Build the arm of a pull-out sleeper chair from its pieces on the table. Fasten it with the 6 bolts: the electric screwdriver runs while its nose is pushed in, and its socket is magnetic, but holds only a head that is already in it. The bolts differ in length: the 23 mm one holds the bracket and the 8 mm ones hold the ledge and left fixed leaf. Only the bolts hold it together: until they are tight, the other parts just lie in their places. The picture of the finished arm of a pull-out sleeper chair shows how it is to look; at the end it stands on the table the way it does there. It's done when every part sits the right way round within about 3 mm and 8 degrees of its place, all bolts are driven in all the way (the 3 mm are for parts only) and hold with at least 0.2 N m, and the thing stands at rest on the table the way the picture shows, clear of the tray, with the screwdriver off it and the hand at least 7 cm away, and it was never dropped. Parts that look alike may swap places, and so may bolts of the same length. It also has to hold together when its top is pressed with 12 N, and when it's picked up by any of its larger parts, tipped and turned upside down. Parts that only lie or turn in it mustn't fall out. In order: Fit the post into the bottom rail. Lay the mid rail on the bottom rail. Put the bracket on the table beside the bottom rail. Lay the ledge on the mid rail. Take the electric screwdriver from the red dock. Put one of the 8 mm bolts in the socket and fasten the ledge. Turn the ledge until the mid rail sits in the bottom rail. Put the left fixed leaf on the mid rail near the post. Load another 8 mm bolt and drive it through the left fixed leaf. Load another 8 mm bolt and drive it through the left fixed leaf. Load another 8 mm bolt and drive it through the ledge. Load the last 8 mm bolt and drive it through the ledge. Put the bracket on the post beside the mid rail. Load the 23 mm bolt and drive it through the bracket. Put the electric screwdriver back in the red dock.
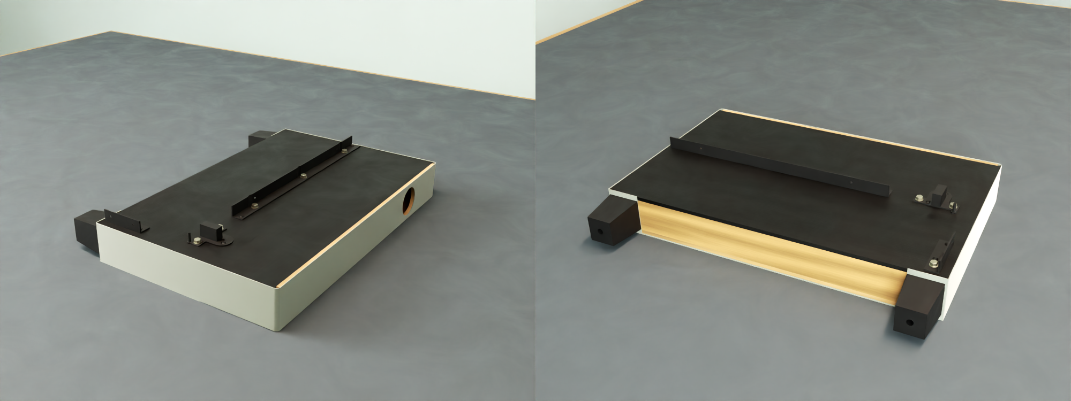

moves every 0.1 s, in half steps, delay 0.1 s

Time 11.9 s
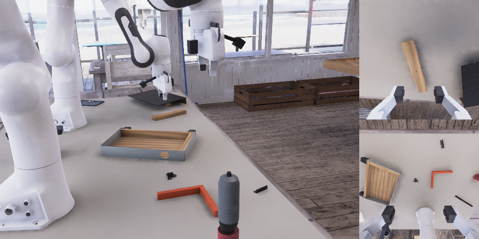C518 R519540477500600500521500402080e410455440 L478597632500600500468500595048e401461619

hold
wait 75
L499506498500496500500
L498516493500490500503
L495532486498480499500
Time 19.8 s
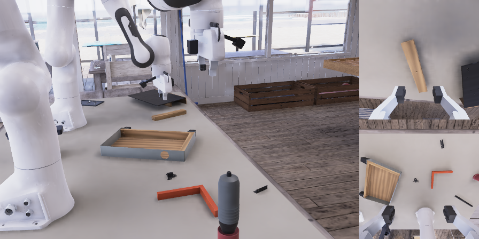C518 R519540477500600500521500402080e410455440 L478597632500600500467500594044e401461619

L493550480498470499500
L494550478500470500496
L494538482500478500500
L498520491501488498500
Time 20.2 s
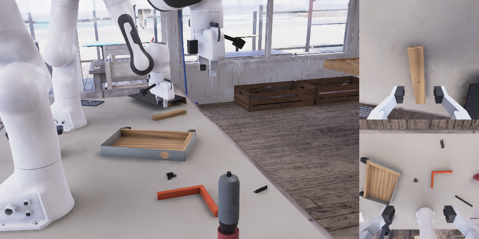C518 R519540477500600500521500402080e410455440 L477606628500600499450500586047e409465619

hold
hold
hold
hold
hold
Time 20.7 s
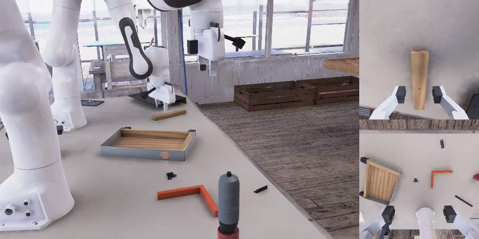C518 R519540477500600500521500402080e410455440 L477608627500600500445500584043e411466619

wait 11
L500506500
L500512500
L500524500
L500532500
L498538499
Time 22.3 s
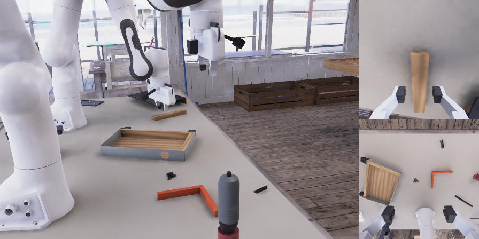C518 R519540477500600500521500402080e410455440 L477611627500600500445500584043e413467619

L499536498
L501528498
L502518501
L500510500
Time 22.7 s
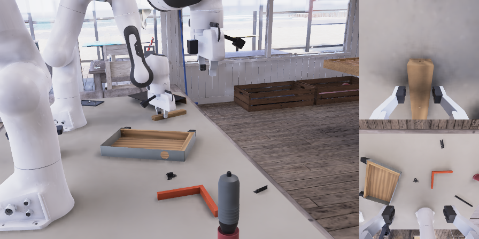C518 R519540477500600500521500402080e410455440 L477618627500600500445500584043e420472619

L498506499
L500502500
hold
L500500500500500500460
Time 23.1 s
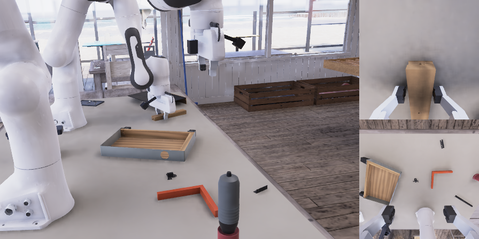C518 R519540477500600500521500402080e410455440 L477620627500600500445500584043e421473620

L500500500500500500460
L500500500500500500460
L500500500500500500461
hold
hold
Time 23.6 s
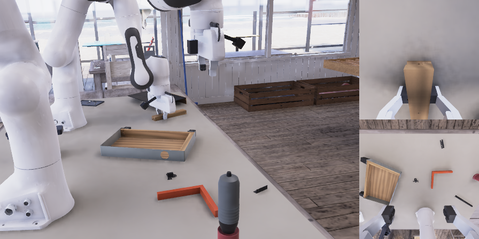C518 R519540477500600500521500402080e410455440 L477620627500600500445501584030e421473620

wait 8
L500494500
L500486500
L500468500500502500500
L501452498500504500500
L506446487504512499500
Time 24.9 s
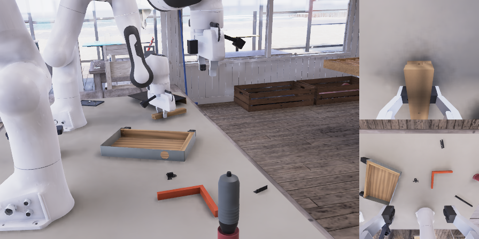C518 R519540477500600500521500402080e410455440 L477617627500600500446500584030e418471619

L509450473511524497500
L513458460518538494500
L517462451521550491500
L520466441523556490500
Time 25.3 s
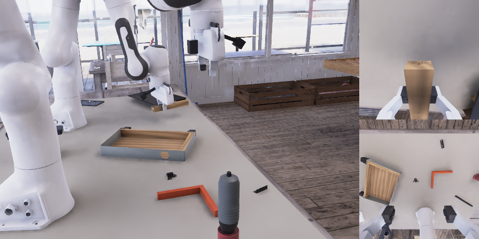C518 R519540477500600500521500402080e410455440 L478606622503600507461495592030e409465615

L518466439524558488500
R498502506502496501500 L521466437526558488500
R498506516505490503492 L520468439525558490500
R495514534512478509500 L521468437525558490500
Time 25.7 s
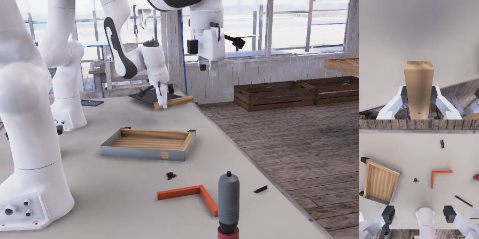C518 R519540477500600500521500402080e410455440 L482600611515597519495481598030e404463609

R492522554519464515485 L521470437523558490500
R490528568521456520500 L521468435523556490500
R489530572525452523494 L521468437523556490500
R489528574527450522500 L521466437523558490500
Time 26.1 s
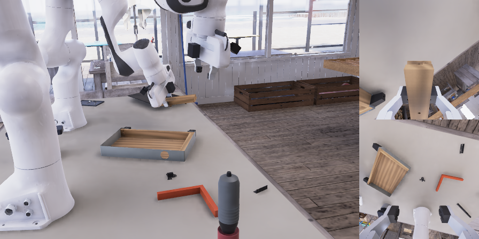C518 R518545488488599510544515411065e417456442 L487592596534590527537460584030e401462606

R486528575527450522493 L520468439525558490500
R486530577525450523500 L521468437525556490500
R488532575525450523493 L521468435523556490500
R489530574527450522500 L523466438523556490500
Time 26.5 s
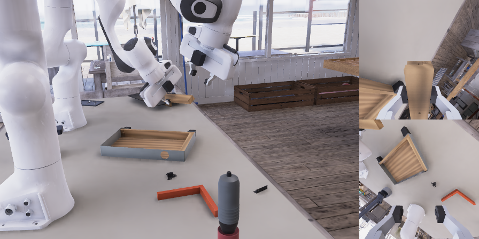C518 R515551504466592520568538438052e430459448 L491585583552582525564443552030e399461604

R489528574527450522494 L521468437523558490500
R489528574527450524500 L519468437523556490500
R487530571525450523496 L519470439523552490500
R483532562521458520500 L516474448517542490500
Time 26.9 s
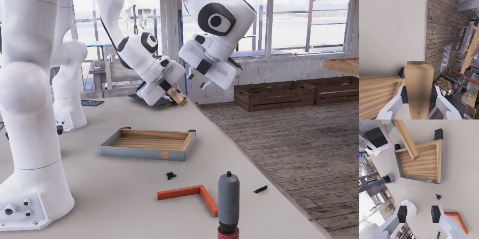C518 R512557520444581520577559475039e445466456 L496579570566574514573432511030e398461602

R478534552519468515500 L509484465512530495500
R474534536512480509500 L505492483505516497500
R469534523505490505500 L502496494502506499500
R472528511
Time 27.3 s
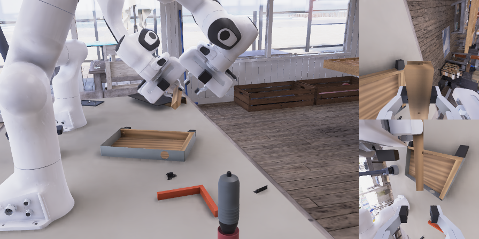C518 R508564531431571514572569503035e455474462 L498575562572570505569429487030e398461601

R482522504 L500500500
R491510502
hold
hold
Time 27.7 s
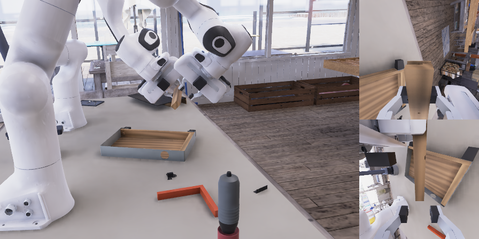C518 R504568532430570513571570504035e455475463 L498575561572569505569429487030e398461601

hold
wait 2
L500500500500502500500
hold
hold
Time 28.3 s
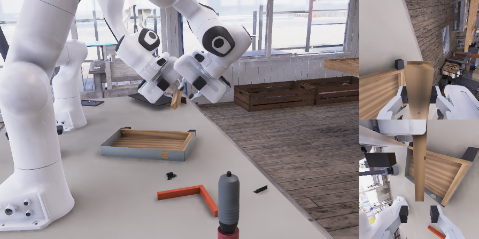C518 R504568532430570513571570504035e455474463 L498575561572569504569429486030e398461601

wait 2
R498502499
R496506499
R491512502
R485518502
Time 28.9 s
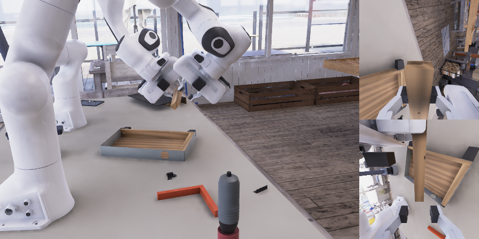C518 R503569532430571514572570504035e455474463 L498575562572569504569429486030e398461601

R479522503499498498500
R477524502
R478520504
R487514503
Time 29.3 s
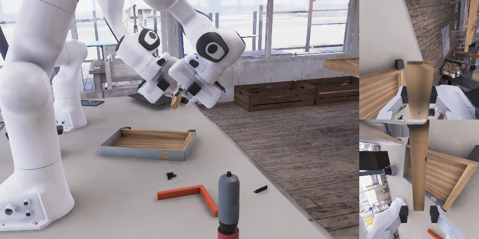C518 R499574533431571512572569505035e454474463 L498575561572569504569429486030e398461601

R493508502
hold
R498502499
R500502500500500500465
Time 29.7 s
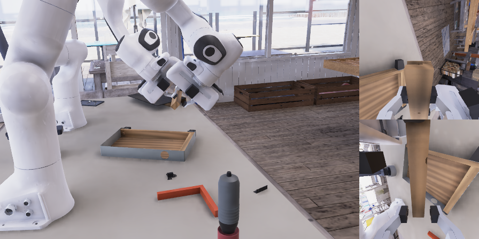C518 R497575533431571512572569505035e454474464 L498575561572569504569429486030e398461601

R500500500
hold
hold
hold
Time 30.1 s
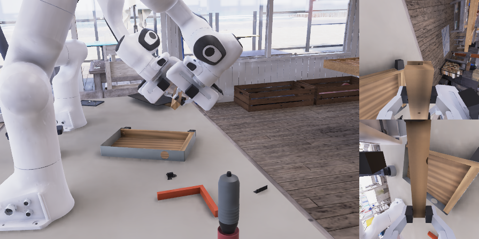C518 R497575533431571512572569505018e454474464 L498575561572569504569429486030e398461601

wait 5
L500500500500500500514
hold
hold
R500500500
hold
L496496501
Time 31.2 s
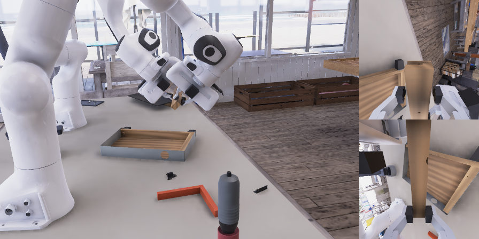C518 R497575533431571512572569504018e454474464 L498575561572569504569429486044e398461601

L490490499
L482482499
L476474498
L471472499
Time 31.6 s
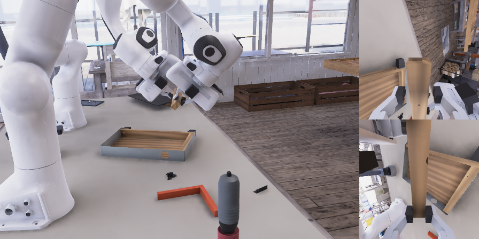C518 R497575533431571512572569504018e454474464 L496572562572569504569429486044e396460602

L474474497
L480482499
L486488498
hold
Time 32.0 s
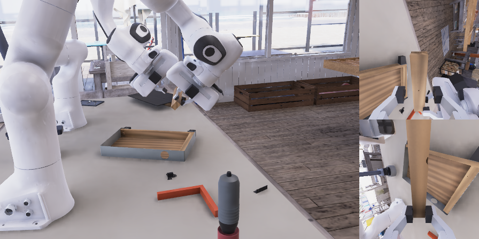C518 R497575533431571512572569504018e454474464 L491568561572569504569429486044e389458607

L498498499
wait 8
L501500502
L500500515501496502500
L499500533504488507500
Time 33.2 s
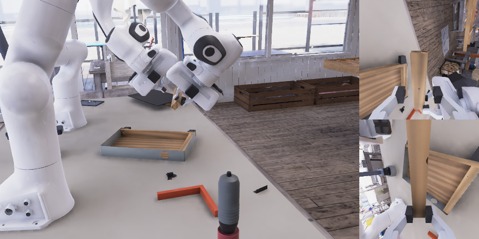C518 R497575533431571512572569504018e454474464 L490567561572569504569429486044e388458607

L500500560508480510500
R498500499 L502498583508474515500
R488504497499498496500 L500500599509472519500
R472510495499498487500 L495500602509470521500
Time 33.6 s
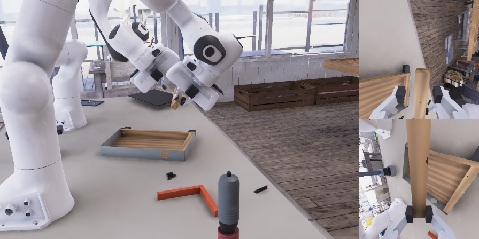C518 R497575533431571512572569504018e454474464 L490567570567573514574434491044e386457611

R446518492498496477500 L489500603506470524500
R425524486496496470500 L486498600503472528500
R413528485495496465500 L482502599498474531500
R412532481496494462500 L479502596494476531500
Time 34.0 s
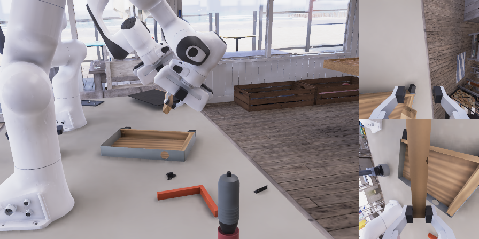C518 R487579531442581509581558505018e444467462 L488567595546583532586450507044e381456616

R410532482496492462500 L472502596487478532500e480500536
R410532482496494462500 L467502593482482530500
R410530482495494464500 L464502590476484529500
R410530480495494464500 L462500587472486526500
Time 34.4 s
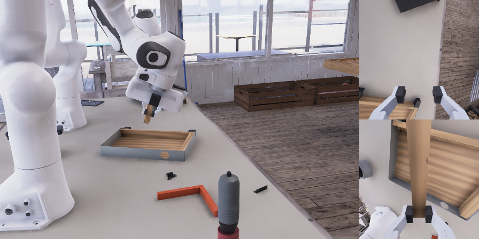C518 R468586527466594505594534507018e427460458 L483568615520594529593473524044e377456623

R410530482497494464500 L459500584468488520500
R415532484497492464500 L459500574467490516500
R437536487497494472500 L470500556475492510500
R459538491498496483500 L482500535484496506500
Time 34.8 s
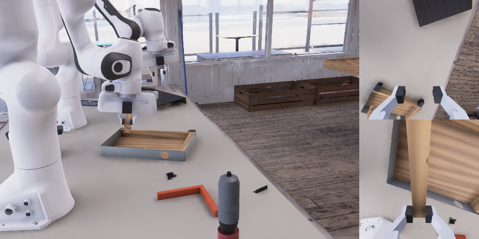C518 R450593523492600501599507510018e415457455 L474568632503600507593495536044e371457631

R478532496 L492500514
R492522500
R499512502
L500500500
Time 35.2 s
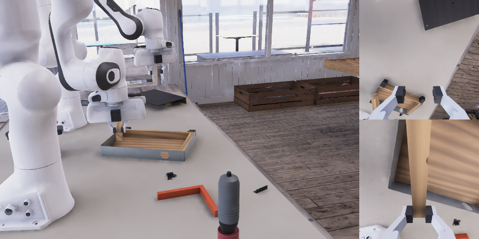C518 R444599522500600500599500512018e417458458 L472568636500600500593500537044e369457633

hold
hold
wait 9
R501504502498500499500
R501508504
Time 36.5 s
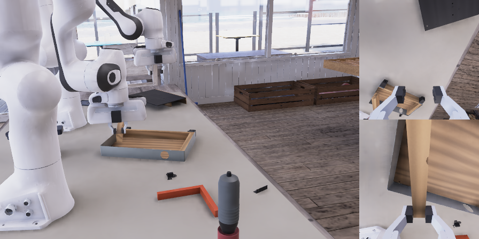C518 R444600522500600500599500512018e418458459 L472568636500600500593500537044e369457633

R501514504498502499500
R499518502
R500524500
R500526500
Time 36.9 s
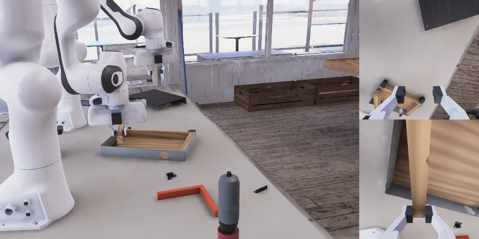C518 R444602523500600498599500511018e422460461 L472568636500600500593500537044e369457633

R500526500
R500524500
R496524499
R494522500502504501500
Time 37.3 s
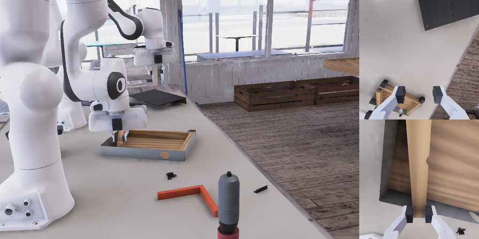C518 R444608523500600498599500511018e427462466 L472568636500600500593500537044e369457633

R485516502502508501500
R481510503500512500500
R476504506500514500500
R475502508500516500500
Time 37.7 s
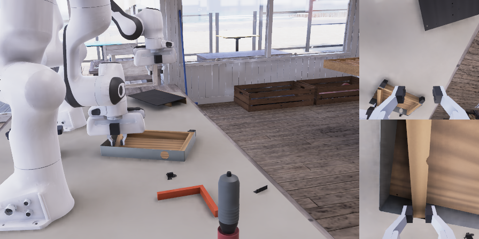C518 R442611523500600498600500505018e429464470 L472568636500600500593500537044e369457633

R476500506500516500500
R476500506500516500500
R478500506500516500500
R480500505500514500500
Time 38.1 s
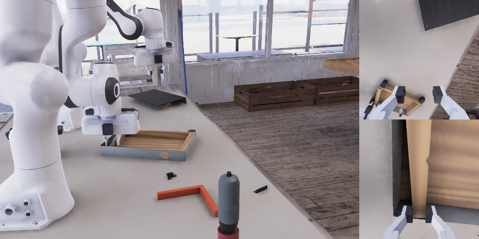C518 R437612524500600498600500495018e427464471 L472568636500600500593500537044e369457633

R484500504502510501500
R487502503502508501500
R493502502500506500500
R496504501
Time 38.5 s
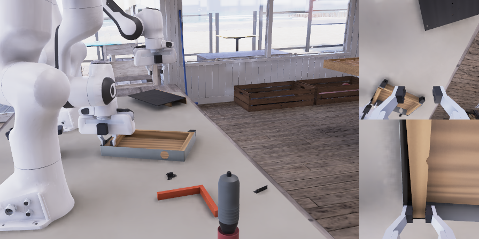C518 R433612525500600499599500485018e425464472 L472568636500600500593500537044e369457633

hold
R499504498
hold
R498504499
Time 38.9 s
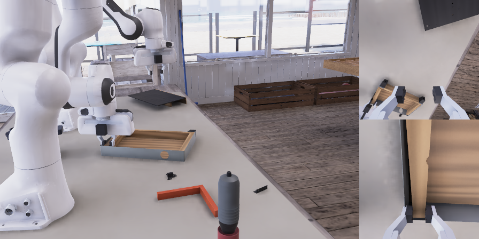C518 R432612526500600499599500483018e425465473 L472568636500600500593500537044e369457633

R500504500
R500506500
hold
hold
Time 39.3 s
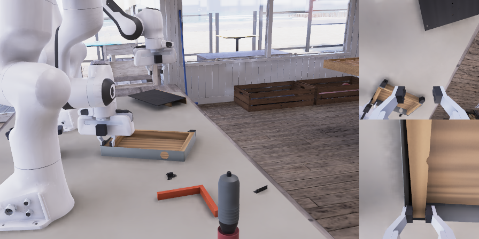C518 R432612526500600499599500483018e425465473 L472568636500600500593500537044e369457633

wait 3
R500504500498500499514
R500502500500500500505
R500500500
R498494499
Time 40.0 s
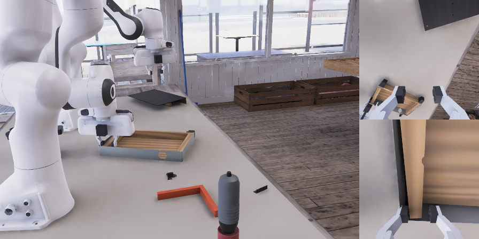C518 R432613526500600499599500483025e425465473 L472568636500600500593500537044e369457633

R500488500
R500482500
R500482500498500499504
R500488506498502499500
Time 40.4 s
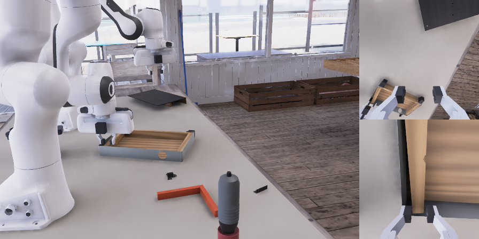C518 R432610526500600499599500483023e424464471 L472568636500600500593500537044e369457633

R502496517500504500515
R500500529502506501500
R500502537502506501508
R500508537500506500500
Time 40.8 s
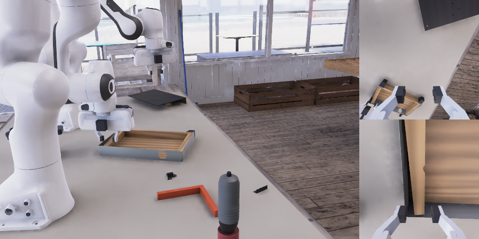C518 R432609530500600499598500480045e424463471 L472568636500600500593500537044e369457633

R502518532500506500500
R501532519
R500538506502502499493
R499530502
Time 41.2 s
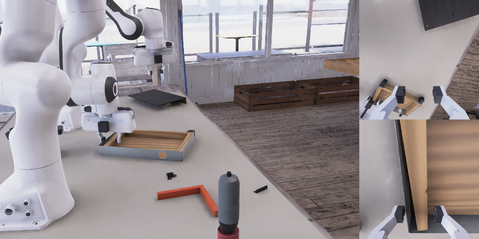C518 R433614535500600499597500476046e426467477 L472568636500600500593500537044e369457633

R499516502500500500491
hold
R501502502500500500495
R501500504
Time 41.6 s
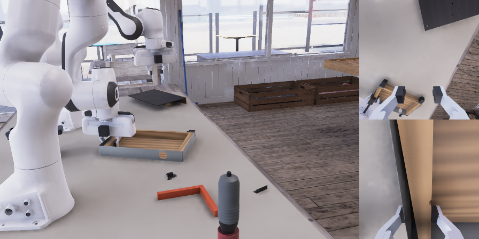C518 R432617536500600499597500476029e427470481 L472568636500600500593500537044e369457633

R501500504500500500496
R499500504
R499500504500500500496
hold
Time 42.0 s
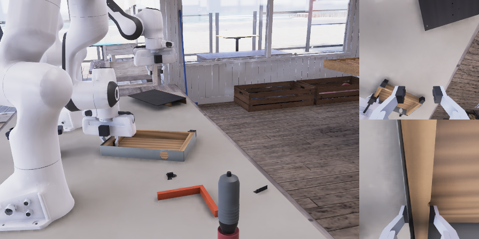C518 R432617537500600499597500476021e427470481 L472568636500600500593500537044e369457633

R499502502500500500497
hold
R499504502
hold
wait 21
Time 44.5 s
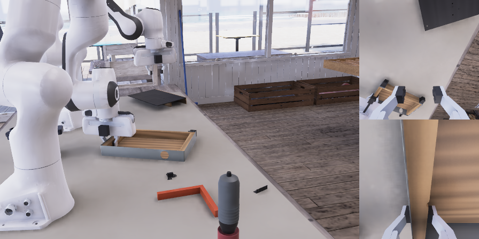C518 R432617537500600499597500476019e427470482 L472568636500600500593500537044e369457633

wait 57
R500504500500498500503
hold
R500502500500500500509
hold
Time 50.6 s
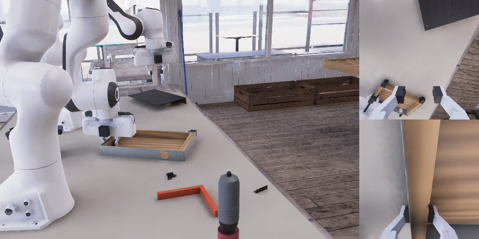C518 R432618537500600499597500476029e428471482 L472568636500600500593500537044e369457633

hold
hold
R500498500
R500496500
R500486500
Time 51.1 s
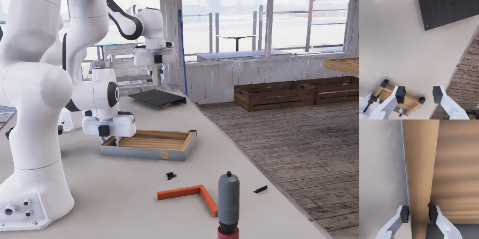C518 R432617537500600499597500476031e427470482 L472568636500600500593500537044e369457633

R500468500
R500450500500498500503
R500440500
R500440500500500500494
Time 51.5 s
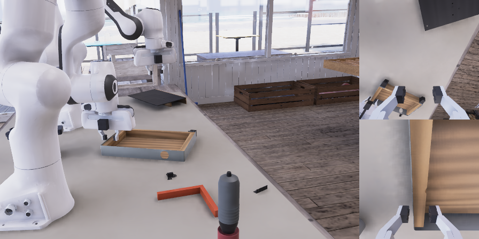C518 R432610537500600500597500477032e426467476 L472568636500600500593500537044e369457633

R500444500
R500452500500500500489
R499466502
R499480502
